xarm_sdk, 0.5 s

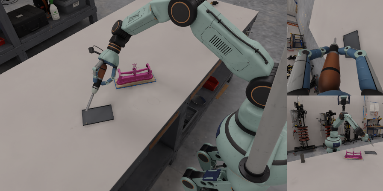R 577 219 179, -7 79 -61, -3 -62 -79, 22, tips 0 -25 144, 15 8 142, -14 7 142. Base. Camera -14 659 836, 42 -54 -73, -79 -61 -1
arm.set_servo_cartesian([577.4, 219.4, 179.2, -128.0, 3.9, 2.4])
arm.set_gripper_position(133)
arm.move_thumb(0.0, -24.8, 144.2)
arm.move_index(14.7, 7.7, 142.1)
arm.move_middle(-14.4, 6.8, 141.6)
base.move(0.0, 0.0, 0.0)

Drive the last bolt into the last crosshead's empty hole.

arm.set_servo_cartesian([532.8, 194.3, 86.9, -108.6, 8.3, -17.5])
arm.set_gripper_position(43)
arm.move_thumb(0.0, 3.0, 129.2)
arm.move_index(-5.9, -7.9, 126.1)
arm.move_middle(5.7, -9.1, 125.6)
base.move(0.2, 0.0, 0.0)
